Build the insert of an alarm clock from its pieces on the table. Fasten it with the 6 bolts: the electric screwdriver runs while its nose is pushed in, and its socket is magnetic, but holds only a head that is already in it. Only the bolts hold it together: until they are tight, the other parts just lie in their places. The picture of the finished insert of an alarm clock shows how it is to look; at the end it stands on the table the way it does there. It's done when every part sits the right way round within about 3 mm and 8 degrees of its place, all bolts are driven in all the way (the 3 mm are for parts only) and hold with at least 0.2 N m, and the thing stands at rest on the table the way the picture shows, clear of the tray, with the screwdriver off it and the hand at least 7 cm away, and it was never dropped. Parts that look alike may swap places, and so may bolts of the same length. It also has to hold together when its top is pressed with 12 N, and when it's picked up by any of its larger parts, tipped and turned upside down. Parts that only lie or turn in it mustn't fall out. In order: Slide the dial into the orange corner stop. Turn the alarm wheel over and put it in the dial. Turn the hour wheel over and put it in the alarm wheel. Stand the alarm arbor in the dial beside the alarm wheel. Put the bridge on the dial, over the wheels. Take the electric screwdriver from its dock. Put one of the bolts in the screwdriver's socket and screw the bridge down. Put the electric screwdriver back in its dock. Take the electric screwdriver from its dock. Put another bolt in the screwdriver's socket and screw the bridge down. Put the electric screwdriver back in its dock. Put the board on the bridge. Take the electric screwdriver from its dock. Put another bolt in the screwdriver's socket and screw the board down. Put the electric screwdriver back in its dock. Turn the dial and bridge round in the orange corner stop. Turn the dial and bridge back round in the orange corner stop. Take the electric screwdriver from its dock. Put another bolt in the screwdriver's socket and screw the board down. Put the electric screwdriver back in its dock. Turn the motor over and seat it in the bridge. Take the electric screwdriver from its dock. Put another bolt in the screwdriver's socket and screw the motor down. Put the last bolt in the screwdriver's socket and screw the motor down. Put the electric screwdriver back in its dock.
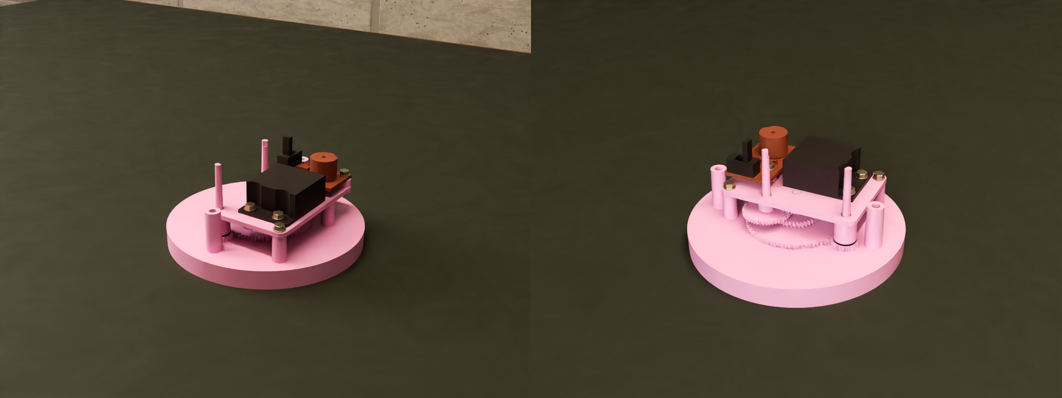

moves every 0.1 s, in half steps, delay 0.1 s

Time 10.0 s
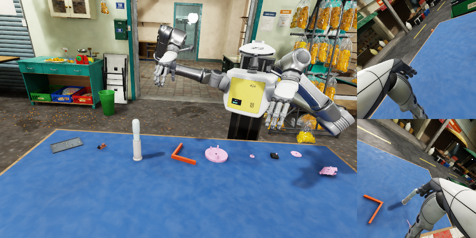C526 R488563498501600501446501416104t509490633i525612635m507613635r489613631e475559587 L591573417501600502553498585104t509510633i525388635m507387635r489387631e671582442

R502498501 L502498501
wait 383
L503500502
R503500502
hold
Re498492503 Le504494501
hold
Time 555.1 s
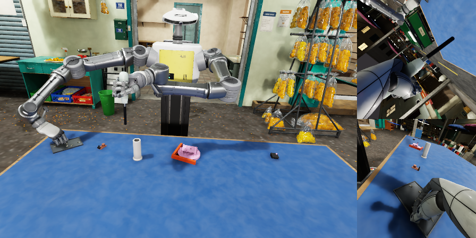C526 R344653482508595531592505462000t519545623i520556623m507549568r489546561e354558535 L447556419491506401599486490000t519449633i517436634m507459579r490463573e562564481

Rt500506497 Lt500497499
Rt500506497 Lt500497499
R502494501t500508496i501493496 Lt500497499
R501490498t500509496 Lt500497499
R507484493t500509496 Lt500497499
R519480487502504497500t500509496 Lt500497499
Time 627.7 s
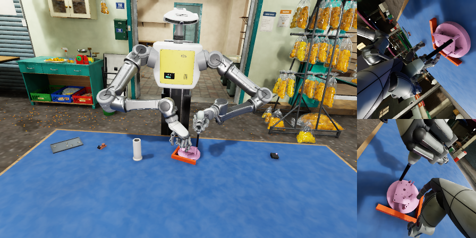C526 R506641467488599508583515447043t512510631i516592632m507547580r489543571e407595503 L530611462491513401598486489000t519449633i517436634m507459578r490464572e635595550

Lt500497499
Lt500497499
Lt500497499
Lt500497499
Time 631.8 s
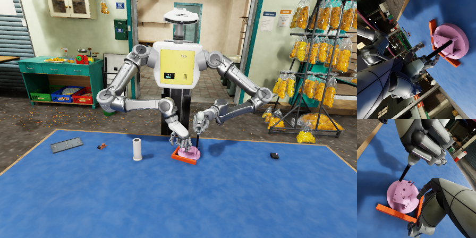C526 R506641467488599508583515447043t512510631i516592632m507547580r489543571e407595503 L530613462491515401598486489000t519449633i517436634m507460578r490464572e635595550

L502494501494492501500t500497499
L502496501496488499500t500497499
L500496503496486499500t500497499
L500498503496488499500t500497499
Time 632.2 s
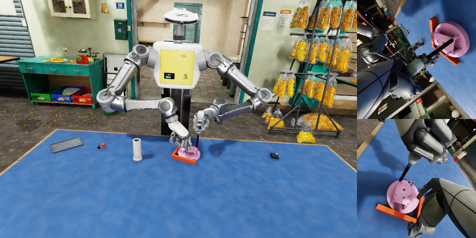C526 R506641467488599508583515447043t512510631i516592632m507547580r489543571e407595503 L531611462497514401599486495000t519449633i517436634m507460578r490464572e635595550

L500498503497492500500t500497499
L499498502497500500500t500497499
L494498501497508500500t500497499
L494498501498508499500t500497499
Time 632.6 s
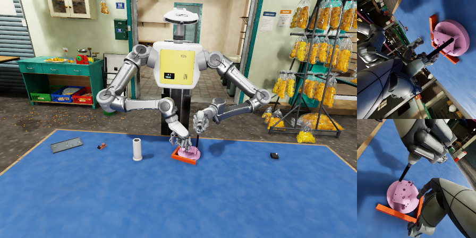C526 R506641467488599508583515447043t512510631i516592632m507547580r489543571e407595503 L531611462499512401599486498000t519449633i517436634m507459578r490464572e634597550

L497498500500504500500t500497499
Lt500497499
Lt500497499
Lt500497499
Lt500497499
Lt500497499
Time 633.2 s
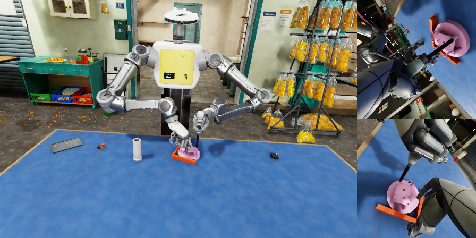C526 R506641467488599508583515447043t512510631i516592632m507547580r489543571e407595503 L531611462496513401599486495000t519449633i517436634m507459578r490464572e634596550

Lt500497499
Lt500497499
Lt500497499
Lt500497499
Lt500497499
Lt500497499
Lt500497499
Lt500497499
Lt500497499
Lt500497499
Lt500497499
Lt500497499
Lt500497499
Lt500497499
Lt500497499
Lt500497499
Lt500497499
Lt500497499
Lt500497499
Lt500497499
Lt500497499
Lt500497499
Lt500497499
Lt500497499
Lt500497499
Lt500497499
Lt500497499
Lt500497499
Lt500497499
Lt500497499
Lt500497499
Lt500497499
Lt500497499
Lt500497499
Lt500497499
Lt500497499
Lt500497499
Lt500497499
Lt500497499
Lt500497499
Lt500497499
Lt500497499
Lt500497499
Lt500497499
Lt500497499
Lt500497499
Lt500497499
Lt500497499
Lt500497499
Lt500497499
Lt500497499
Lt500497499
Lt500497499
Lt500497499
Lt500497499
Lt500497499
Lt500497499
Lt500497499
Lt500497499
Lt500497499
Lt500497499
Lt500497499
Lt500497499
Lt500497499
Lt500497499
Lt500497499
Lt500497499
Lt500497499
Lt500497499
Lt500497499
Lt500497499
Lt500497499
Lt500497499
Lt500497499
Lt500497499
Lt500497499
Lt500497499
Lt500497499
Lt500497499
Lt500497499
Lt500497499
Lt500497499
Lt500497499
Lt500497499
Lt500497499
Lt500497499
Lt500497499
Lt500497499
Lt500497499
R497502500 Lt500497499
R497508500 Lt500497499
R497514500 Lt500497499
R494518501 Lt500497499
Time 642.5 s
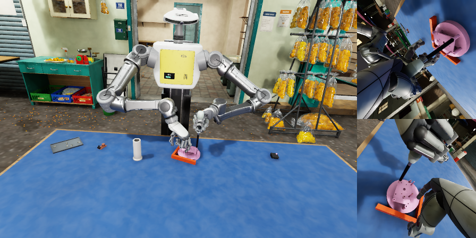C526 R506642467488599508583515447043t512510631i516592632m507547580r489543571e407595503 L531611462496513401599486495000t519449633i517436634m507459578r490464572e634596550

R494522501 Lt500497499
R494520501 Lt500497499
R496514499 Lt500497499
R497510500 Lt500497499
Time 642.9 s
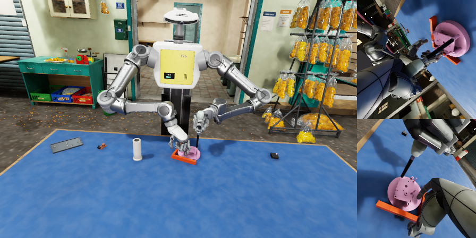C526 R505646467488599508583515447043t512510631i516592632m507547580r489543571e407597505 L531611462496513401599486495000t519449633i517436634m507459578r490464572e634596550

R497508500 Lt500497499
R496510502 Lt500497499
R496512502500500500500 Lt500497499
R496512502 Lt500497499
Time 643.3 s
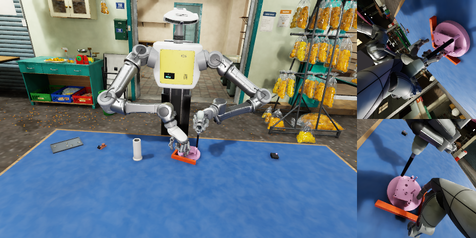C526 R505647466489599508584514447043t512510631i516591632m507547580r489543571e407598506 L531611462496513401599486495000t519449633i517436634m507459578r490464572e634597550

R496512502 Lt500497499
Ri500502501 Lt500497499
Ri500503501 Lt500497499
Lt500497499
Ri500504501 Lt500497499
Lt500497499
Ri500505501 Lt500497499
R495514504 Lt500497499
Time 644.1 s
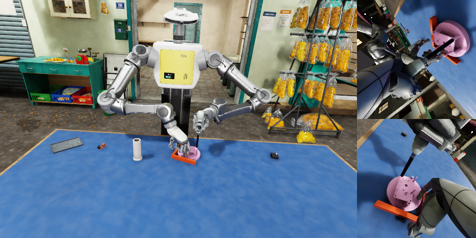C526 R506648466490599507584512447042t512510631i516590632m507547580r489543571e406599506 L531611462496513401599486495000t519449633i517436634m507459578r490464572e634597550

R495518504i500506502 Lt500497499
Lt500497499
Lt500497499
R496520502i500507501 Lt500497499
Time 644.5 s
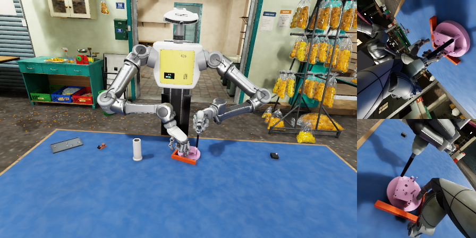C526 R506648466491599506584511447042t512510631i516589633m507547580r489543571e406599506 L531611462496512401599486495000t519449633i517436634m507459578r490464572e634597550

Ri500508501 Lt500497499
Lt500497499
Ri500510501 Lt500497499
L498498499t500497499
Ri500511500 L498496499t500497499
L498494499t500497499
Ri500512500 Lt500497499
L500492500t500497499
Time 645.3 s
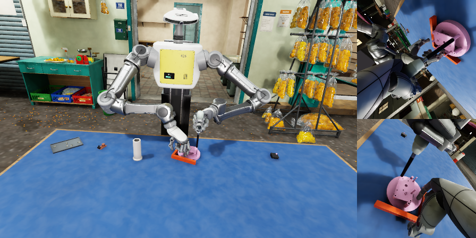C526 R506648466491599506584511447042t512510631i516589632m507547580r489543571e406599506 L531611462496512401599486495000t519449633i517436634m507459578r490464572e634597550

Ri500513501 L502492501500500500500t500497499
L500494500t500497499
Lt500497499
Ri500513500 L500496500t500497499
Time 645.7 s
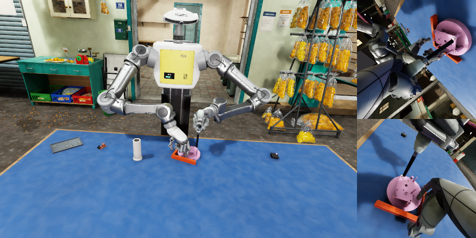C526 R506648466491599506584511447042t512510631i516590632m507547580r489543571e406599507 L531610462496511401599486495000t519449633i517436634m507459578r490464572e634596550

Ri500514500 Lt500497499
Lt500497499
Lt500497499
Ri499515500 Lt500497499
R496516502 Lt500497499
R496504502 Lt500497499
R496492502i499515500 Lt500497499
